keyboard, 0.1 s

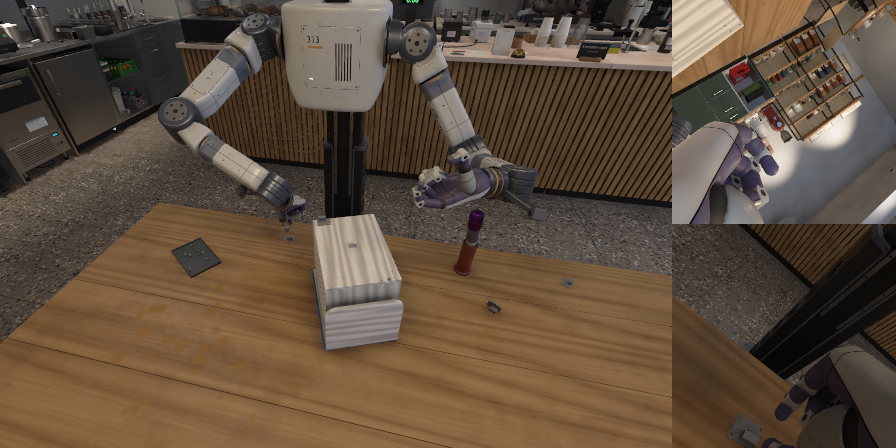R -150 645 817, 1 100 1, 18 -1 98, 7, tips 15 31 124, 15 63 125, 7 43 74, -10 40 66, -21 39 60. L 170 288 518, -64 -74 -22, 73 -67 13, 33, tips 15 -14 109, 15 -80 110, 7 -44 74, -10 -40 66, -21 -39 59. Base. Camera 712, 0 62 79, 100 0 0

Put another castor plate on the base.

R> x1
